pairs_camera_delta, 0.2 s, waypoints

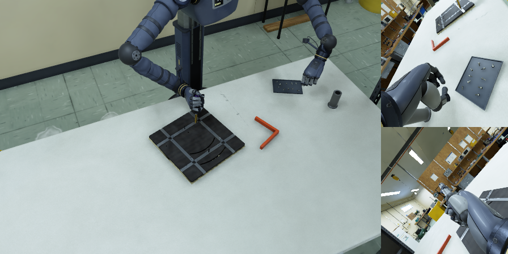R 86 -120 1642, 95 15 -27, -31 59 -74, 0, tips 67 94 80, 22 35 68, 6 30 60, -11 27 56, -28 41 72. L 569 -214 1870, 0 64 77, 61 -61 51, 1, tips 17 -35 106, 18 -59 108, 7 -44 74, -10 -40 66, -21 -39 60. Base. Camera 1369, 0 -64 -77

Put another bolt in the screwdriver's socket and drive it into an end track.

R: position x=+0 y=-6 z=-8 rotation rx=+0.3 ry=+0.7 rz=-0.7 thumb thumb_x=-3 thumb_y=+2 thumb_z=+0 index index_x=+0 index_y=+0 index_z=-4 middle middle_x=+0 middle_y=+3 middle_z=+0 ring ring_x=+0 ring_y=+2 ring_z=-3 little little_x=+0 little_y=+0 little_z=-1 | L: position x=+0 y=+1 z=-1 rotation rx=-0.5 ry=+0.4 rz=-0.3 grip=+1 thumb thumb_x=+1 thumb_y=+0 thumb_z=+0 middle middle_x=+0 middle_y=+0 middle_z=+0 little little_x=+1 little_y=+1 little_z=-1 | base forward=+0 left=+0 turn_left=+0.0
